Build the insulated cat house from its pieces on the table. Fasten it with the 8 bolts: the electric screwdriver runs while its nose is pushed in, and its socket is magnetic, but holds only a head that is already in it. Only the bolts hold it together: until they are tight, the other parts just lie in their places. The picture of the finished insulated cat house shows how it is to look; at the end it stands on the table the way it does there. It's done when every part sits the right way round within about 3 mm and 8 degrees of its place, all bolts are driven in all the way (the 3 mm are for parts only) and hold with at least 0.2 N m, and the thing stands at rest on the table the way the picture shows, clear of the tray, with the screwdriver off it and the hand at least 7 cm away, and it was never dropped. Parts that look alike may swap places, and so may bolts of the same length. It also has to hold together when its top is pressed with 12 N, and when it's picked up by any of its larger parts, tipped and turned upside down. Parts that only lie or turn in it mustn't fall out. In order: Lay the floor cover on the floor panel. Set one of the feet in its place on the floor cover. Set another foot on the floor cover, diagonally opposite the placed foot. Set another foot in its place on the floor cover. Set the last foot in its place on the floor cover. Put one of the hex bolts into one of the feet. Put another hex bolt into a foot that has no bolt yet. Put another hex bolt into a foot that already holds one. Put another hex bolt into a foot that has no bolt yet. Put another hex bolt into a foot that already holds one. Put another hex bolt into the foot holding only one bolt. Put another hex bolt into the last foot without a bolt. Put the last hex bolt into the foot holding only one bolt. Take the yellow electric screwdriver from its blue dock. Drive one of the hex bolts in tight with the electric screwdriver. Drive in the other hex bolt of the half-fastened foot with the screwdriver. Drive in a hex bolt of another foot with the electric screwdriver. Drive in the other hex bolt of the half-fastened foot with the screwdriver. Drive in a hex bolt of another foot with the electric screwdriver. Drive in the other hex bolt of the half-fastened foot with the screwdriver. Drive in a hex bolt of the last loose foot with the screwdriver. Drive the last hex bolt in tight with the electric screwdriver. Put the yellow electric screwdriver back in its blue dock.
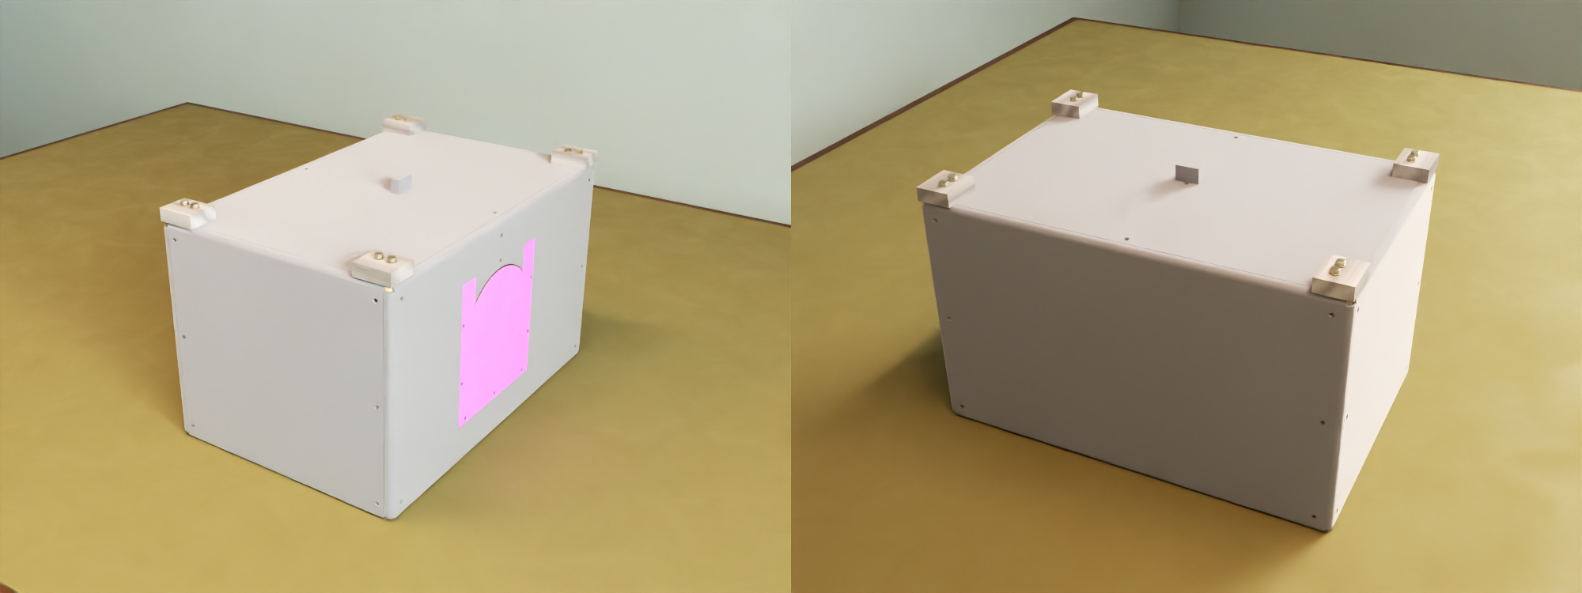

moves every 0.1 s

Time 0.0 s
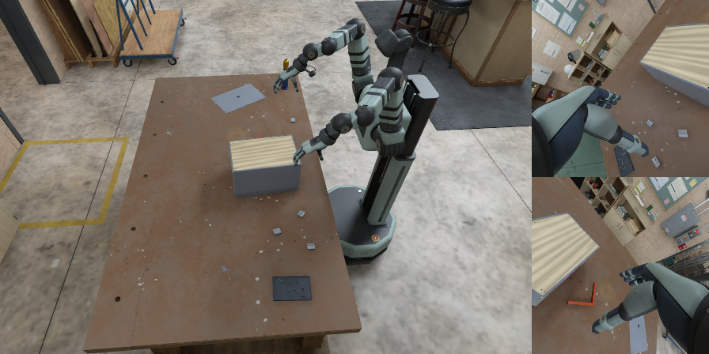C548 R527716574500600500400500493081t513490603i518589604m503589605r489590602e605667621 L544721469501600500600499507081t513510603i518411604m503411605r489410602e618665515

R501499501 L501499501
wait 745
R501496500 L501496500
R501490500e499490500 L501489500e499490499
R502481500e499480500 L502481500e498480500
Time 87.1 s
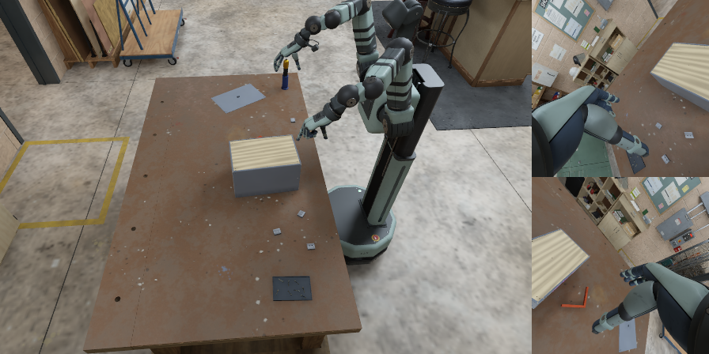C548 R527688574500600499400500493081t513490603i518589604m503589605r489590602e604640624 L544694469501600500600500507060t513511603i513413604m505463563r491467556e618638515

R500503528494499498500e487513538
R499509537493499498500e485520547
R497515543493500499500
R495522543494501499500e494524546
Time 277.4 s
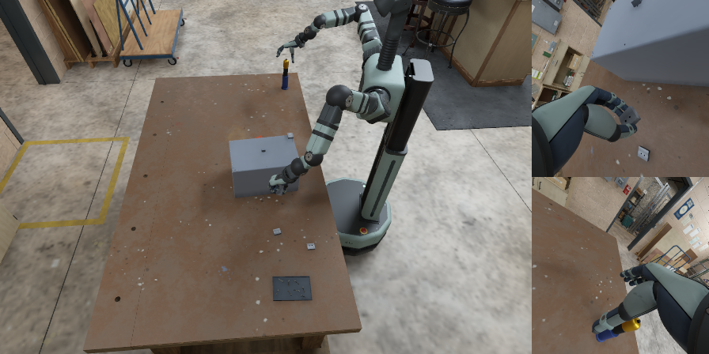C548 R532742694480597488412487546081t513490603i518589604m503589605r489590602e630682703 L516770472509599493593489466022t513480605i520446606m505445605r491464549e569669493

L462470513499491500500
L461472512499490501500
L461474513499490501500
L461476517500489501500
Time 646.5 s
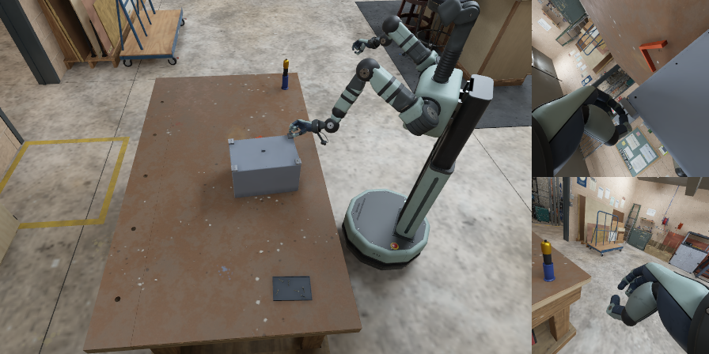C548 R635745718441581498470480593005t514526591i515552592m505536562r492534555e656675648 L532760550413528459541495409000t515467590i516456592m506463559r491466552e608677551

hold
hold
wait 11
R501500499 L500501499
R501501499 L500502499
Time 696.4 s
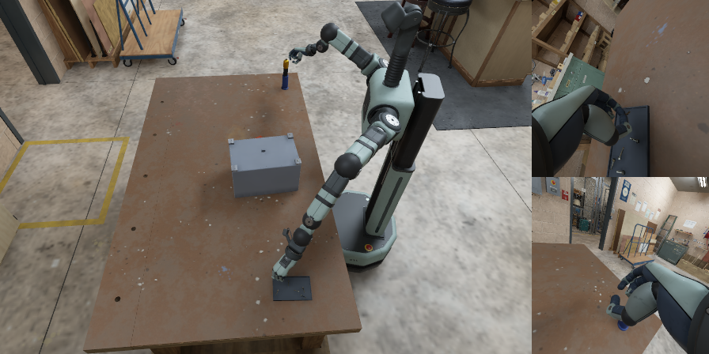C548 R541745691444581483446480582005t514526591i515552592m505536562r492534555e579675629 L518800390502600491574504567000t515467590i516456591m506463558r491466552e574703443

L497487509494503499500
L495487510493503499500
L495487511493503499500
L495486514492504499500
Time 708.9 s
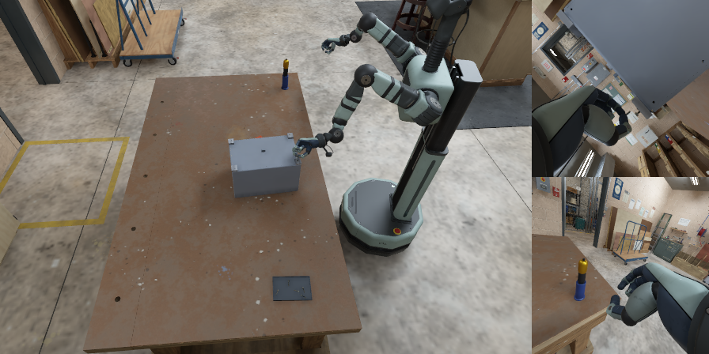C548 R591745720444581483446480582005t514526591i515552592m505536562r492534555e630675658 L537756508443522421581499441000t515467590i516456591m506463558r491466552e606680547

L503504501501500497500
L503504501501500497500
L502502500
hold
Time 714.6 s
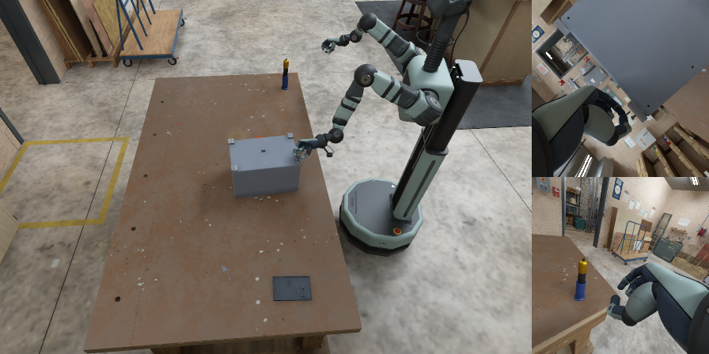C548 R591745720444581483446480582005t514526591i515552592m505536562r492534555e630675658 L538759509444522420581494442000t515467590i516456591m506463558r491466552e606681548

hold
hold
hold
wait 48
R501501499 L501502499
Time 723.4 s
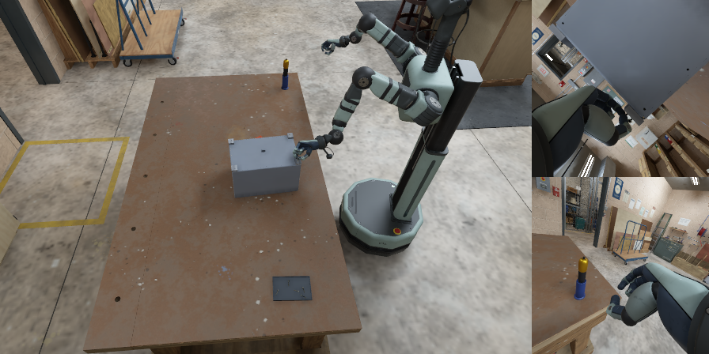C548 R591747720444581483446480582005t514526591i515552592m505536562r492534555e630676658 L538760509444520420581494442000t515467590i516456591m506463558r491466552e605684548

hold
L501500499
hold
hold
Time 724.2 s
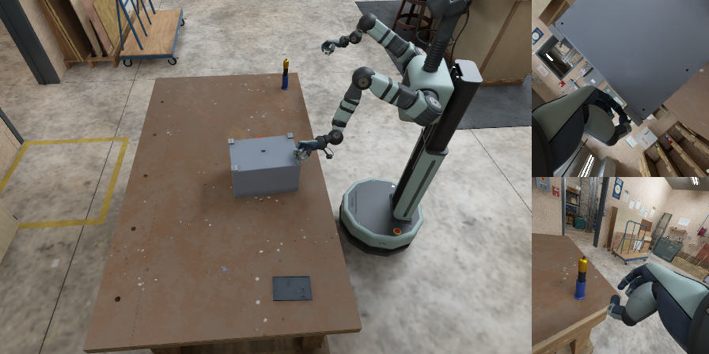C548 R591747720444581483446480582005t514526591i515552592m505536562r492534555e630676658 L538761509444521420581494442000t515467590i516456591m506463558r491466552e604684548

Lt500499500i500501500
Lt500501500i500499500
hold
Lt500502500i500498500
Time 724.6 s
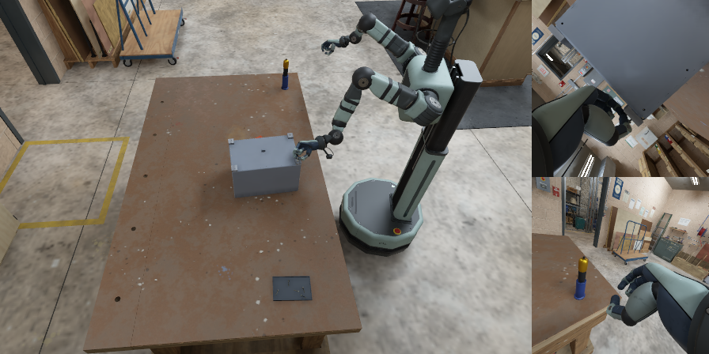C548 R591747720444581483446480582005t514526591i515552592m505536562r492534555e630676658 L538761509444520420581494442000t515467590i516456591m506463558r491466552e604684548

Lt500504500i499495500m500500502r500500501
Lt500506500i499493500m500500503r500500502
Li499494500m500500503r500500503
Lt500503500m499500502
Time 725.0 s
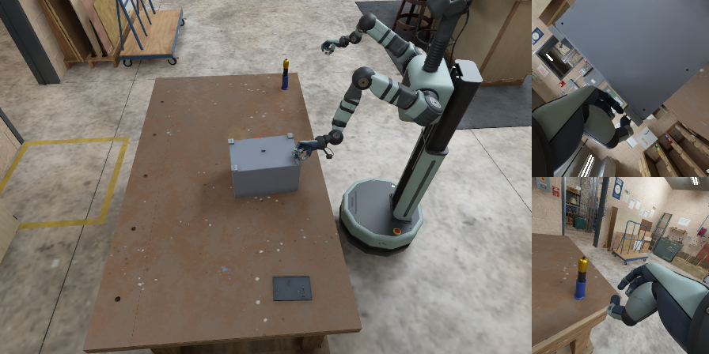C548 R591747720444581483446480582005t514526591i515552592m505536562r492534555e630676658 L538761509444520420581494442003t515472590i515449591m506463560r491466554e604684548

Li500498500m499500502
hold
Lm500500501
hold
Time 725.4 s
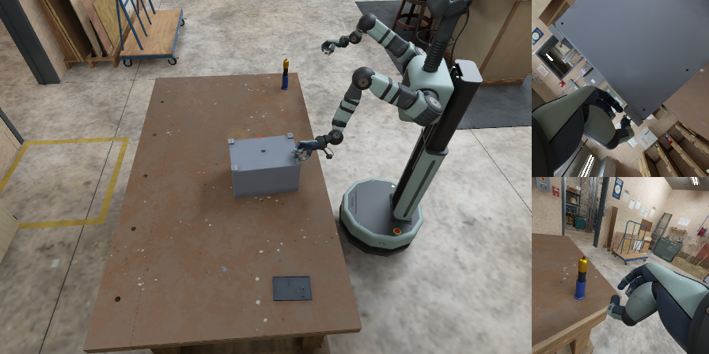C548 R591747720444581483446480582005t514526591i515552592m505536562r492534555e630676658 L538761509444521420581494442006t514474590i515448591m505463562r491466555e604684548

hold
L501499500
L502499501
L503498504
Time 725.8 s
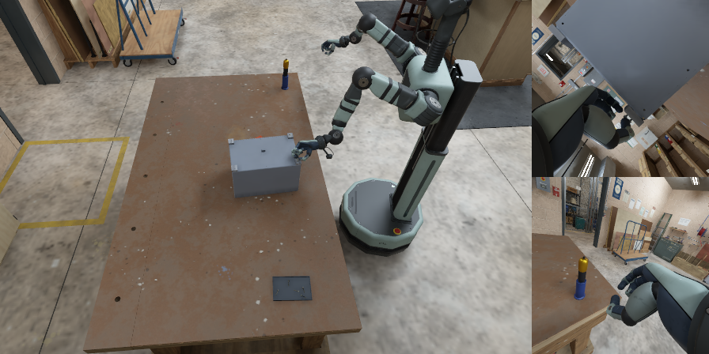C548 R591747720444581483446480582005t514526591i515552592m505536562r492534555e630676658 L538761509444520420581494442006t514474590i515448591m505463562r491466555e605684548

L504495506
L506492507
L508489507
L507490506
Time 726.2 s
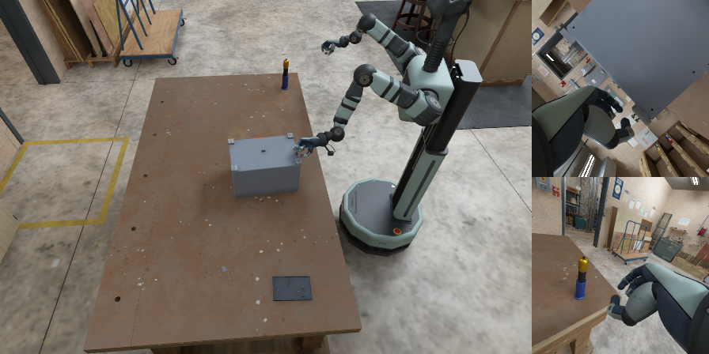C548 R591748720444581483446480582005t514526591i515552592m505536562r492534555e630676658 L540758512444521420581494442006t514474590i515448591m505463562r491466555e606681550

L504494503
hold
hold
hold
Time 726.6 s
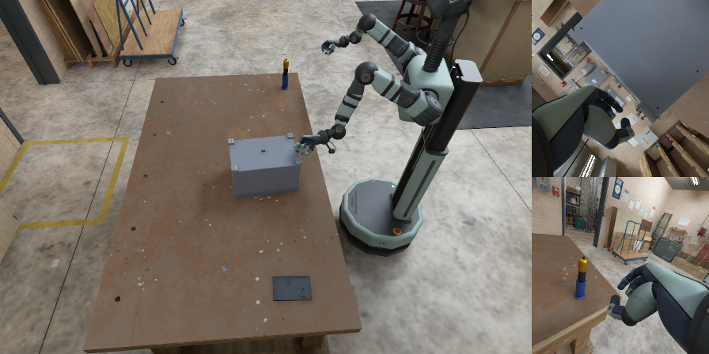C548 R591747720444581483446480582005t514526591i515552592m505536562r492534555e630676658 L541756513444521420581494442006t514474590i515448591m505463562r491466555e607680551

L501499499
R502499499
hold
hold
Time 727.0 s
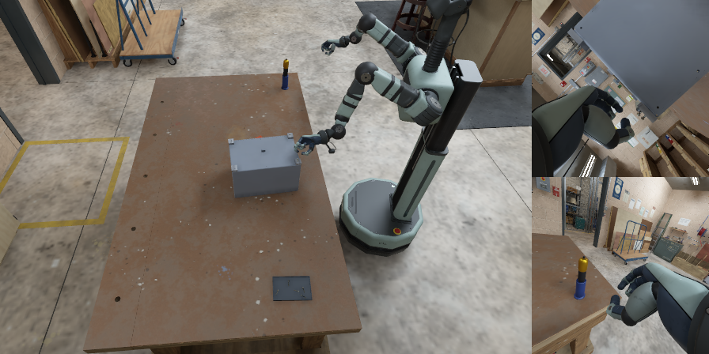C548 R591748720444581483446480582005t514526591i515552592m505536562r492534555e630676658 L541756513444520420581494442006t514474590i515448591m505463562r491466555e607680551

hold
hold
hold
hold
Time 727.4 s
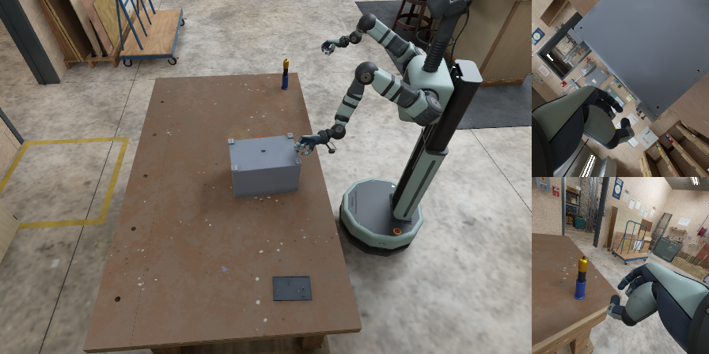C548 R591748720444581483446480582005t514526591i515552592m505536562r492534555e630676658 L541756513444520420581494442006t514474590i515448591m505463562r491466555e607680551

hold
hold
hold
hold
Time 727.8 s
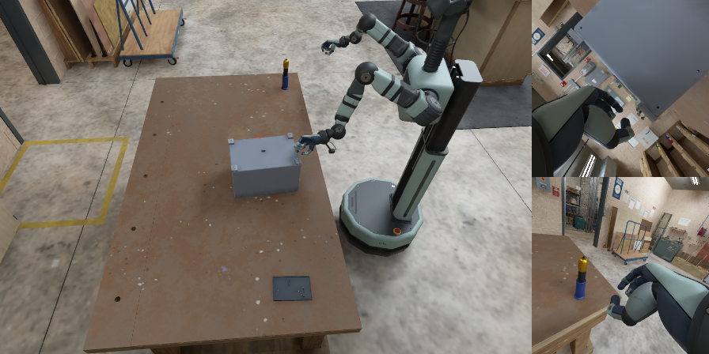C548 R591748720444581483446480582005t514526591i515552592m505536562r492534555e630676658 L541756513444520420581494442006t514474590i515448591m505463562r491466555e607680551

hold
hold
hold
hold
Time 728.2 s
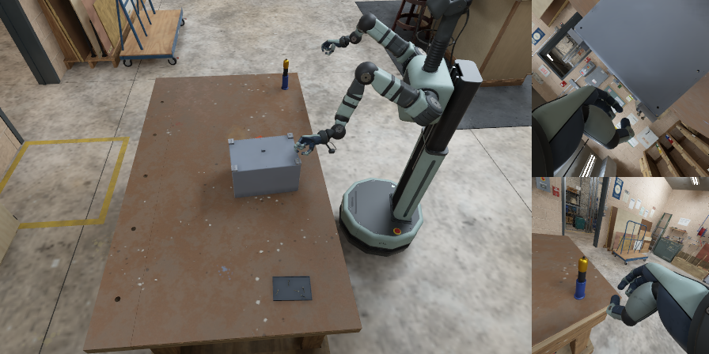C548 R591748720444581483446480582005t514526591i515552592m505536562r492534555e630676658 L541756513444520420581494442006t514474590i515448591m505463562r491466555e607680551

hold
hold
hold
hold
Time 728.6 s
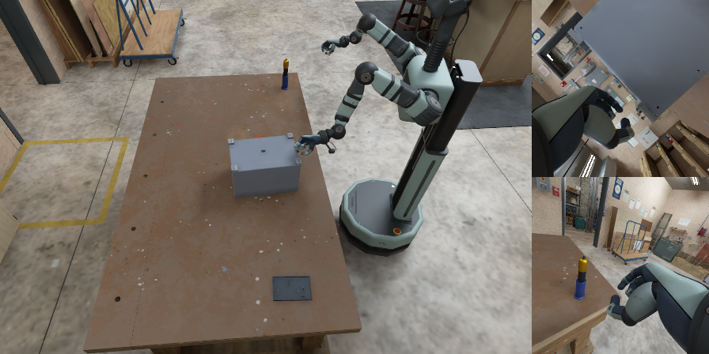C548 R591748720444581483446480582005t514526591i515552592m505536562r492534555e630676658 L541756513444520420581494442006t514474590i515448591m505463562r491466555e607680551

hold
hold
hold
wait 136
L502499498500499501500
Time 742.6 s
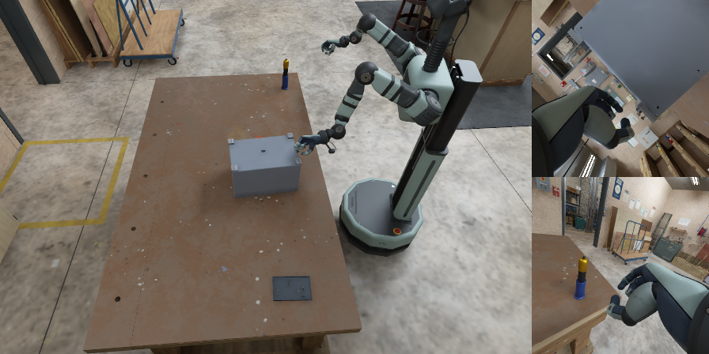C548 R591748720444581483446480582005t514526591i515552592m505536562r492534555e630676658 L541756513444520420581494442006t514474590i515448591m505463562r491466555e607680551

L503497497501497502500
L506496493503494502500
L511495488505491504500
R501499499 L517496481506488506500
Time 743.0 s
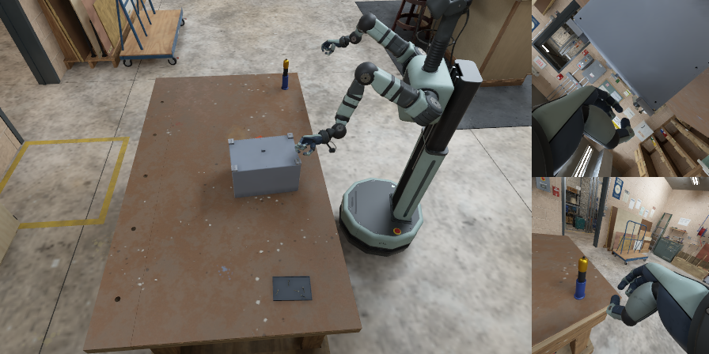C548 R591748720444581483446480582005t514526591i515552592m505536562r492534555e630676658 L543755510450522416586499448006t514474590i515447591m505463562r491466555e607680550

L522498474507486507500t500496499i500503499m500500499
L526502470508485507500t501492497i501508497m500500497r500500498e496511500
L529505468509484507500t501488494i502511494e498517513
L531508466509484507500t501490495i502509495m500500497r500500498e498519515
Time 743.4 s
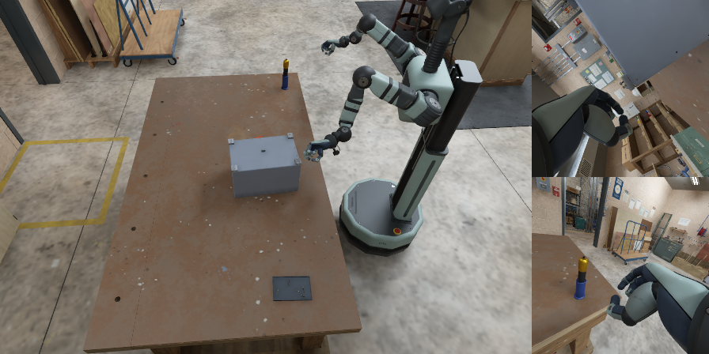C548 R591748720444581483446480582005t514526591i515552592m505536562r492534555e630677658 L554756498466528410594512468000t515467588i516454589m505463560r491466554e605685551

L530508465508484508500t499505503i499495503m500500502r500500502e496520510
L530510464509484508500t499506503m500500502e495519502
L531509463509484508500t499506503m500500503
L534510462509484508500e494515495
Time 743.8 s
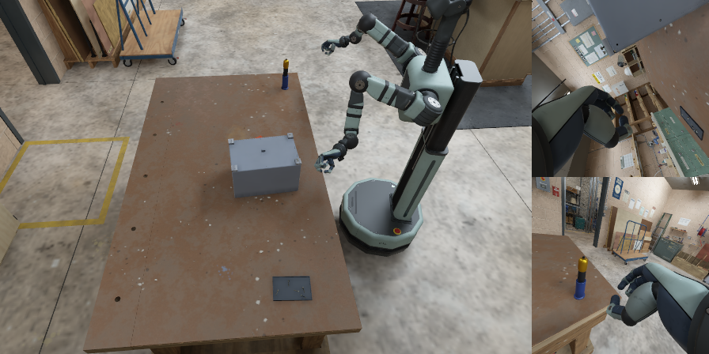C548 R591748720444581483446480582005t514526591i515552592m505536562r492534555e630677658 L567760484483536408596526492001t514470590i515450591m505464561r491466556e603692552

L534511461509484508500
L534511462509485507500
L533510462509485507500
L533509463509485508500
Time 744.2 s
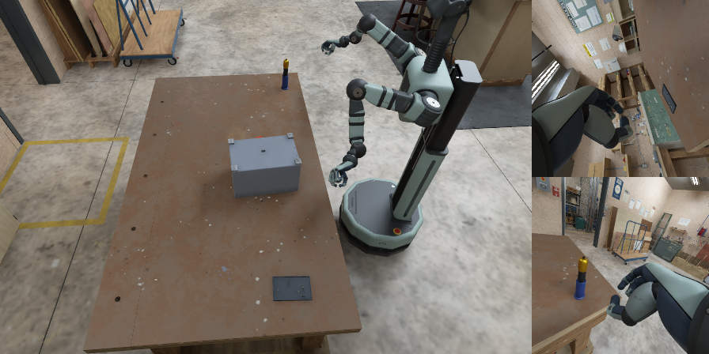C548 R591748720444581483446480582005t514526591i515552592m505536562r492534555e630677658 L579764470497546411593534514002t514471590i515449592m505464562r491466556e600697545

L533510462509485508500
L535511461510485508500
L535511461510485508500
L535511460509485508500
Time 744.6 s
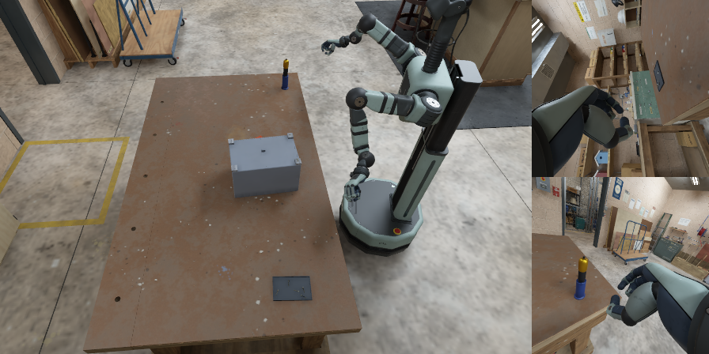C548 R591748720444581483446480582005t514526591i515552592m505536562r492534555e630677658 L595769453510559420581541541002t514471590i515449592m505464562r491466556e598698531

L534511459509485508500
L533511459510485508500
L535510460510485508500
L536510462510485508500
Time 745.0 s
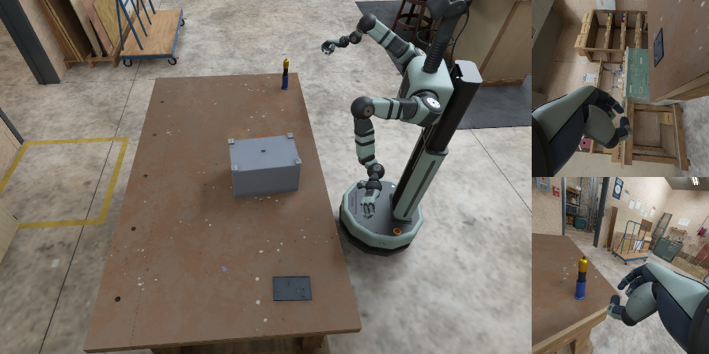C548 R591747720444581483446480582005t514526591i515552592m505536562r492534555e630677658 L609775436519571432565543563002t514471590i515449592m505464562r491466556e600696512

L537511462510485509500
L536511461509486509500
L535512460509486508500
L534512460510486508500
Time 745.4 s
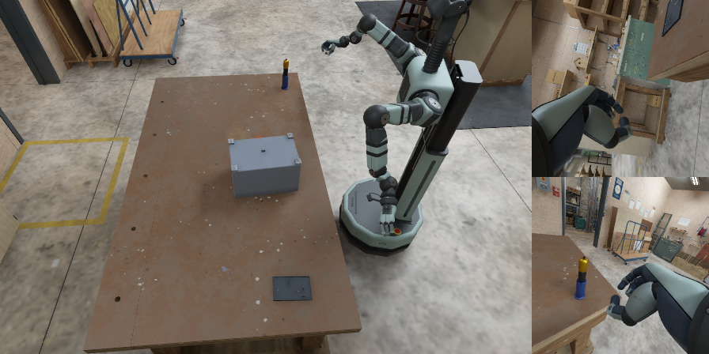C548 R591747720444581483446480582005t514526591i515552592m505536562r492534555e630677658 L624780420522582447544540580002t514471590i515449592m505464562r491466556e609692494

L534511461510485509500
L535509462510485509500
L535507463510486509500
L536508464509486509500
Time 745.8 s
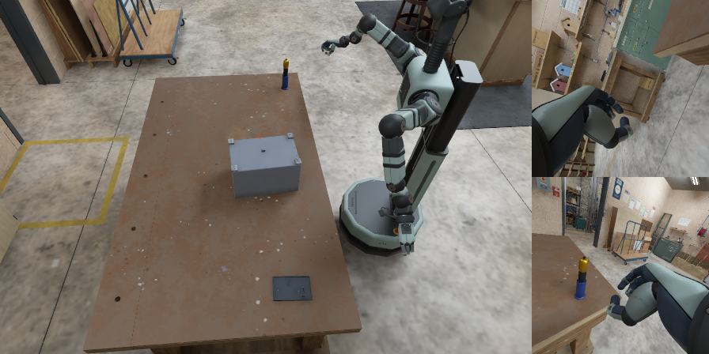C548 R591747719444581483446480582005t514526591i515552592m505536562r492534555e630677658 L638785404521591465521531593002t514471590i515449592m505464562r491466556e620691479

L536510464509486509500
L535512464510486509500
L534513464510486509500
L533514466509486509500
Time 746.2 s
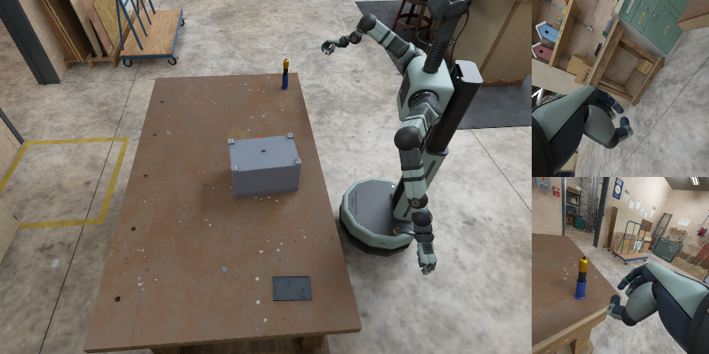C548 R591747719444581483446480582005t514526591i515552592m505536562r492534555e630677658 L652790389514597482498519598002t514471590i515449592m505464562r491466556e632696467

L532515468509485509500
L528515473509487509500
L523515479507488508500
L517514486505491506500
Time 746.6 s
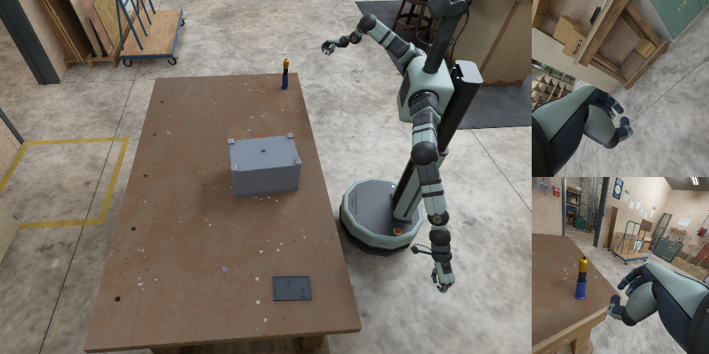C548 R591747719444581483446480582005t514526591i515552592m505536562r492534555e630677658 L664797378505600496478505597002t514471590i515449592m505464562r491466556e647707459

L509511492504494504500
L505506496502497503500
L502502499
hold
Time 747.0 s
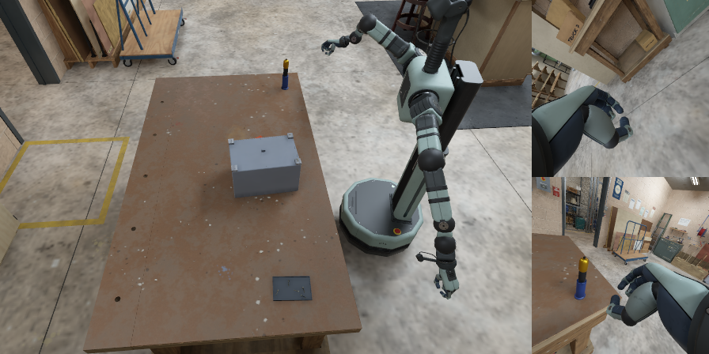C548 R591747719444581483446480582005t514526591i515552592m505536562r492534555e630677658 L666801376500600500472500596002t514471590i515449592m505464562r491466556e653711457

L501499501500500500500
hold
hold
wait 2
B501503496
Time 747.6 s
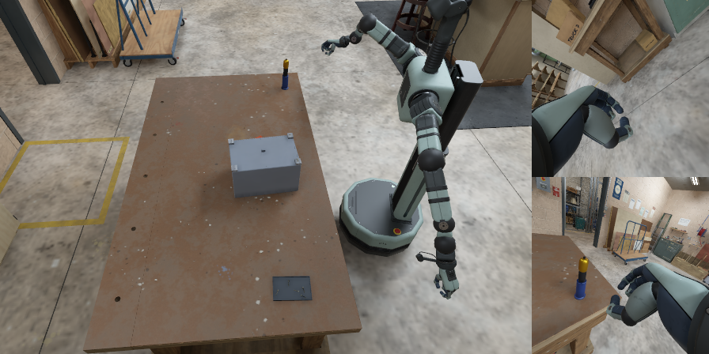C548 R591747719444581483446480582005t514526591i515552592m505536562r492534555e630677658 L666801376500600501472500596002t514471590i515449592m505464562r491466556e653711457

B505511483
B510523465
B516534449
B519541440
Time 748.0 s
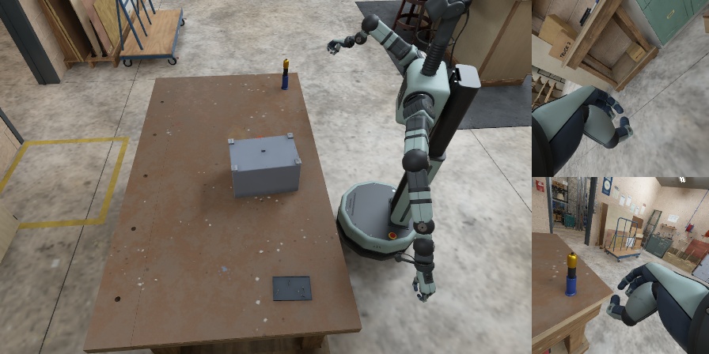C548 R600748722442581487454480586005t514526591i515552592m505536562r492534555e632677656 L644800373500600500480500598002t514471590i515449592m505464562r491466556e637711454

B520542438
B517536445
B512526460
B506514479
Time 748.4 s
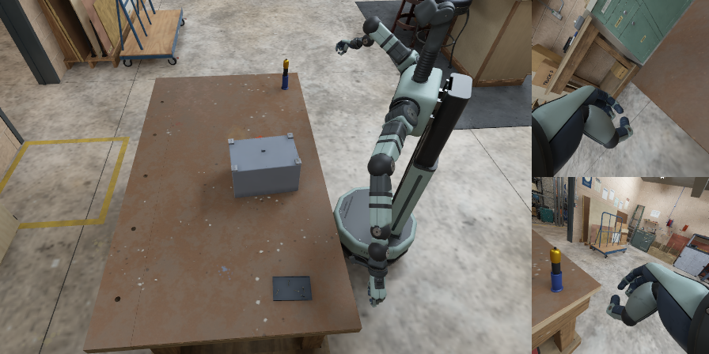C548 R612747721441581498468480593005t514526591i515552592m505536562r492534555e635677653 L598802369501600501497499600002t514471590i515449592m505464562r491466556e608711452

B502508487
B502513479
B504526461
B507536446
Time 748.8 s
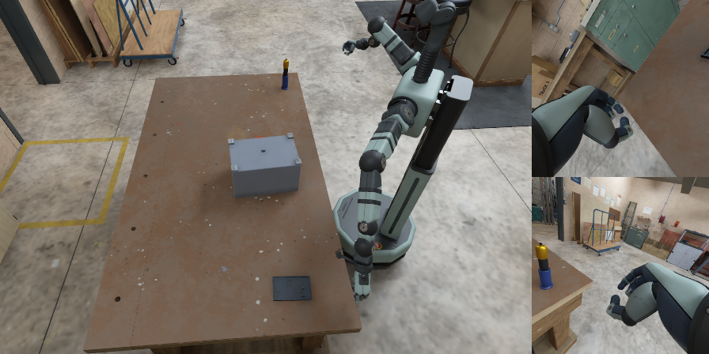C548 R624748721441580502476480595005t514526591i515552592m505536562r492534555e638677650 L581800372500600500505500600002t514471590i515449592m505464562r491466556e597711452

B508542438
B508542438
B507536446
B505526459
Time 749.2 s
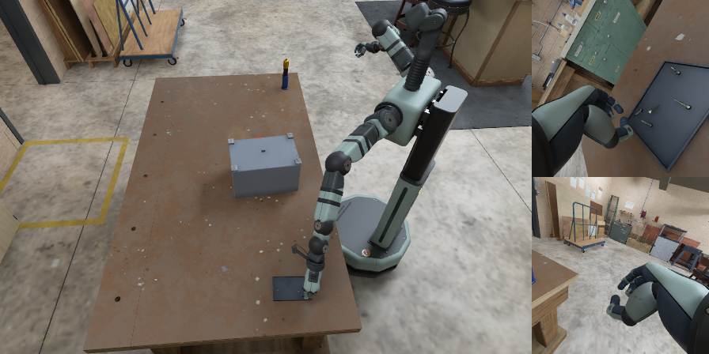C548 R639747714442581512492480598005t514526591i515552592m505536562r492534555e644677643 L539802377501600501522499598002t514471590i515449592m505464562r491466556e570711454

B502513478
hold
hold
hold
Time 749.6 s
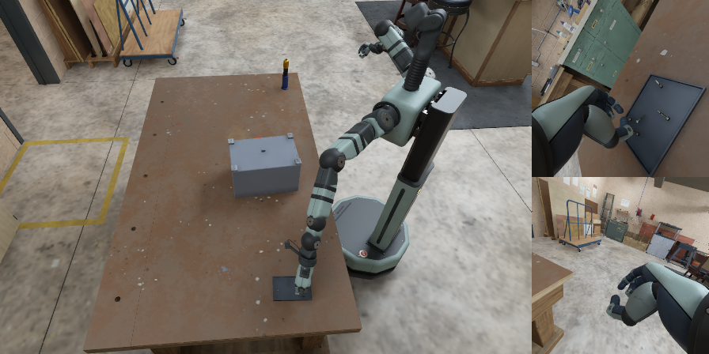C548 R643748714442581513495480598005t514526591i515552592m505536562r492534555e646677642 L535801379501600500524500597002t514471590i515449592m505464562r491466556e564711456

hold
hold
hold
hold
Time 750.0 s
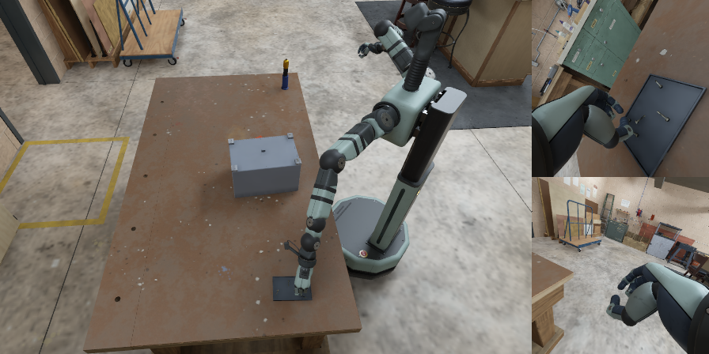C548 R642747714443581513494480598005t514526591i515552592m505536562r492534555e645677642 L535801379501600500524499597002t514471590i515449592m505464562r491466556e564711456

hold
hold
hold
hold
